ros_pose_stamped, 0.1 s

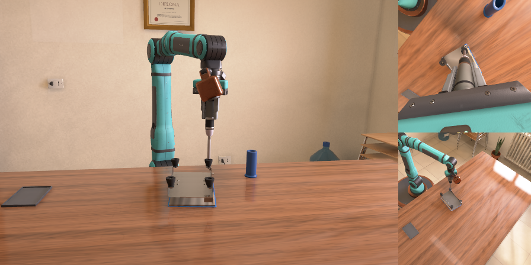R 558 -109 244, 0 -1 -100, 79 61 0, 30. Base. Camera 1427 -802 418, -78 58 -21, 59 80 2
pose: {position: {x: 0.5583, y: -0.1093, z: 0.2443}, orientation: {x: 0.440, y: 0.898, z: -0.002, w: 0.002}}
gripper: {position: 0.0302}
base: {forward: 0.0000, left: 0.0000, turn_left: 0.000}

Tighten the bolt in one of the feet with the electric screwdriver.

pose: {position: {x: 0.5580, y: -0.1099, z: 0.2411}, orientation: {x: 0.440, y: 0.898, z: -0.002, w: 0.003}}
gripper: {position: 0.0202}
base: {forward: 0.0000, left: 0.0002, turn_left: 0.000}
